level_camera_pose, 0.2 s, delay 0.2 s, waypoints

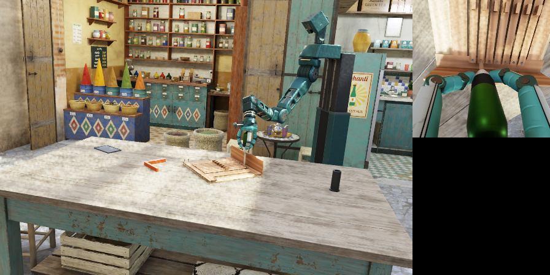R 239 475 1825, -5 100 1, -3 -1 100, 23, tips 0 -19 151, 18 11 151, -17 10 150. Base. Camera 605, 1 23 97, 100 -5 0
R560619706495600501497499600023t500500500i500500500m500500500 B500500500

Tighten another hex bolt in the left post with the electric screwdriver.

R560620706495600500497500600008t502521489i464485475m534493481
